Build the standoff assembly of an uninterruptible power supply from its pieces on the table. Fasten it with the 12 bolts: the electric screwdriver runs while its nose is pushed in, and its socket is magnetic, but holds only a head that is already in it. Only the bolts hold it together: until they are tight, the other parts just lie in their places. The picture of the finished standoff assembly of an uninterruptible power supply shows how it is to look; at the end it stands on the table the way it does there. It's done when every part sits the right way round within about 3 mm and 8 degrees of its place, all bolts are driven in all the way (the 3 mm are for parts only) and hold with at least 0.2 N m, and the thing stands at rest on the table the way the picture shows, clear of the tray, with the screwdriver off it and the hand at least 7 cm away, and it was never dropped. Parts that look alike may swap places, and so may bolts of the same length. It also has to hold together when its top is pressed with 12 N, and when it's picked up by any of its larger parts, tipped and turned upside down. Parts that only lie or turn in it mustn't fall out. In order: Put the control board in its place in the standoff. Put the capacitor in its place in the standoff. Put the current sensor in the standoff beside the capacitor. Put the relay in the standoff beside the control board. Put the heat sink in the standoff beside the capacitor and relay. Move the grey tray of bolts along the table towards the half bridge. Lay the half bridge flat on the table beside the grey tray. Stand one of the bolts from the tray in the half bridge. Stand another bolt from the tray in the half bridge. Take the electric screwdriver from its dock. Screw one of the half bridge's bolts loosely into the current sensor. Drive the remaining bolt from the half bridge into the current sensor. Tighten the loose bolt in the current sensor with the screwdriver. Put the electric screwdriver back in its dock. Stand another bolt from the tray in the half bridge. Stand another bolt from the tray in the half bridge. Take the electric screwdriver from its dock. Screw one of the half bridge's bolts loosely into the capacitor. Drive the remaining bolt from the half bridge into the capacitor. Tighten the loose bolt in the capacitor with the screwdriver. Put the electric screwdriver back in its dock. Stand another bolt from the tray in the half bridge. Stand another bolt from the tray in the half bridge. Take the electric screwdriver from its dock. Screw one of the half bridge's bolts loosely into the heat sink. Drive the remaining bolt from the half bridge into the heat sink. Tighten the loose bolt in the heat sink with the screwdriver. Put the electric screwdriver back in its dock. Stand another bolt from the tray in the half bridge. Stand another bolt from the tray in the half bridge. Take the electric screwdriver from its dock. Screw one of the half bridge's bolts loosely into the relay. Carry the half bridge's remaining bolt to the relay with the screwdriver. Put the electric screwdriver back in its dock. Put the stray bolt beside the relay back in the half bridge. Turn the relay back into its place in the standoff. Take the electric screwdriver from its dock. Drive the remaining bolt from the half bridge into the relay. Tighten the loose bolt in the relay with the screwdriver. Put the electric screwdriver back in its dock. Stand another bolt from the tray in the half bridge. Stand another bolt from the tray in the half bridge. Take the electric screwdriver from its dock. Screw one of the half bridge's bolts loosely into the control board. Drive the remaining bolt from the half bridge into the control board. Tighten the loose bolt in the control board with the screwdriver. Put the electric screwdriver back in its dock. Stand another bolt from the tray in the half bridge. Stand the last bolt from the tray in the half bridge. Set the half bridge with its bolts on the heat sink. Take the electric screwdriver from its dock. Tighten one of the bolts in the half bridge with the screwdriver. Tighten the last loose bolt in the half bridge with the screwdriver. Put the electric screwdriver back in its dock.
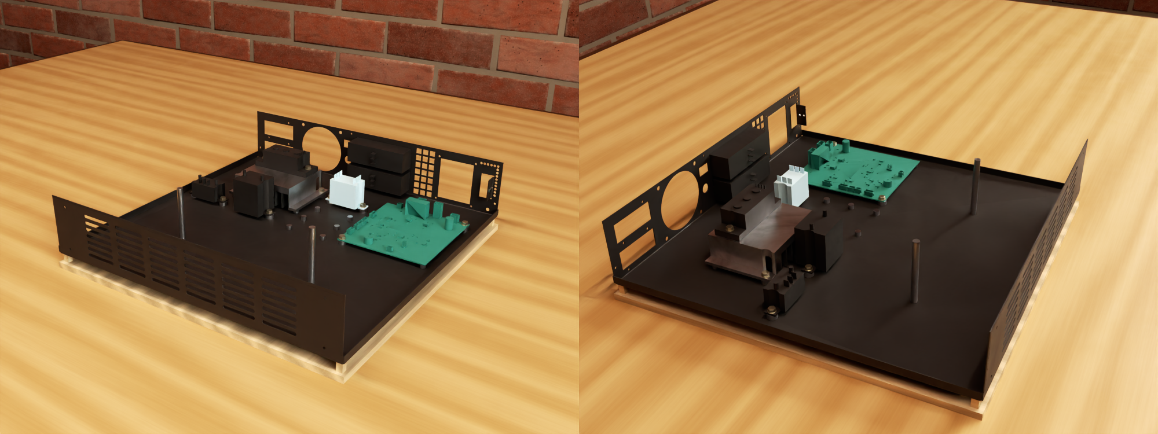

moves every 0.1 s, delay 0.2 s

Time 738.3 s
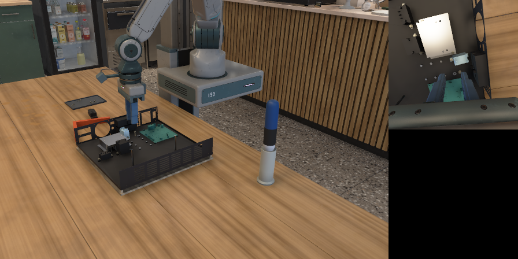C525 R452616508497600498455500589029e505491534

R500504502499531505500
R500504502500531505497
R501504502500531505500
R501504502501531505500
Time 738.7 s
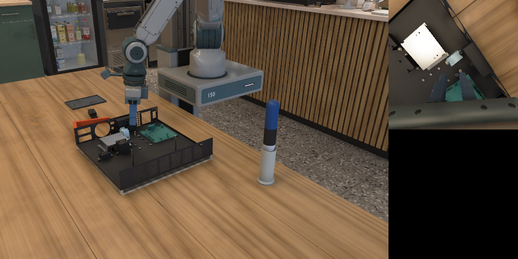C525 R452617509489599499497500600021e511493531

R501504503502531505500
R501505502502531505495
R501505503502531505500
R501504504503531505500
